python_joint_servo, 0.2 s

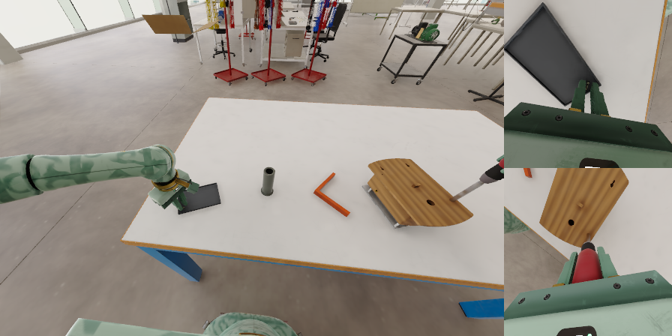R joints 93 70 -62 72 134 -138 -8, 496 -554 1017, 2 2 -100, 86 -51 1, 35. L joints 85 57 -98 111 100 -88 148, 445 275 789, 0 0 -100, -90 43 0, 11. Torso joints 262. Base. Head 6 48. Camera 176 8 1295, 67 6 -74, 10 -100 0
right.servo_j([1.630, 1.224, -1.087, 1.250, 2.341, -2.406, -0.131])
right.gripper.move(0.035)
left.servo_j([1.490, 0.999, -1.709, 1.944, 1.743, -1.537, 2.576])
left.gripper.move(0.011)
torso.move(0.262)
base.move(0.000, 0.000, 0.000)
head.move(0.096, 0.833)

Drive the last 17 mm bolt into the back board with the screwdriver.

right.servo_j([1.620, 1.223, -1.086, 1.245, 2.335, -2.395, -0.141])
right.gripper.move(0.024)
left.servo_j([1.481, 0.994, -1.711, 1.940, 1.732, -1.529, 2.577])
